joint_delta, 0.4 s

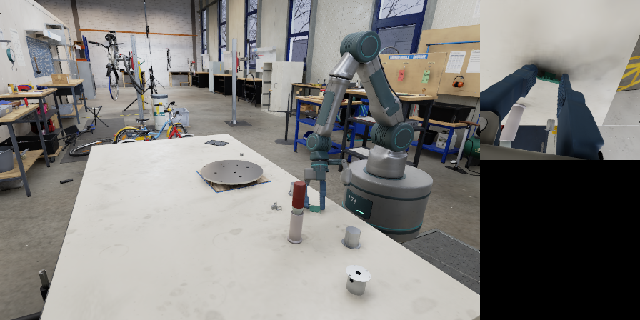R joints 7 27 139 80 27 -140, 424 60 18, 19 42 -89, -84 54 8, 40. Torso joints 87. Base. Camera 1074 786 530, -37 -87 -33, -92 39 1

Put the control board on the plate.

R524422485323539681493
